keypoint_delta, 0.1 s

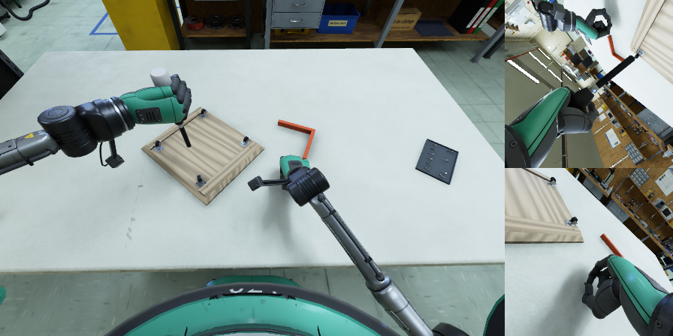R 94 553 314, 1 100 8, 1 -8 100, 0, tips 18 41 105, 20 54 107, 6 46 63, -10 43 56, -22 42 51. L -152 296 402, 18 8 98, -97 -13 19, 0, tips 35 -63 103, 20 -37 69, 5 -36 69, -9 -32 64, -22 -30 62. Base. Head 0 52. Camera 562, 0 84 54, 100 0 0

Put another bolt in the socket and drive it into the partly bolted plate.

R503487499495500500495500500t501505498i500496497m500500500r499500500l500500500 L525501493508497499508493497t500498500i501492486m500493488r498490490l500491487 B500500500 E500500
